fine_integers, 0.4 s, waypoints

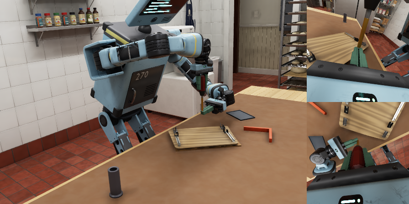R 403 77 989, -1 2 -100, -30 -95 -2, 30. L 403 90 847, -17 -97 -16, -98 17 0, 2. Base. Camera 1174 -1157 1352, -64 71 -29, 75 65 -6
40307,7742,98895,-30880,4769,141,3047,40292,9048,84745,11892,-14126,10043,186,0,0,0

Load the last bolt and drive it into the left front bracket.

40226,7882,99102,-29707,9695,-54,44,40467,9181,85158,11836,-14149,10126,0,9,18,-1
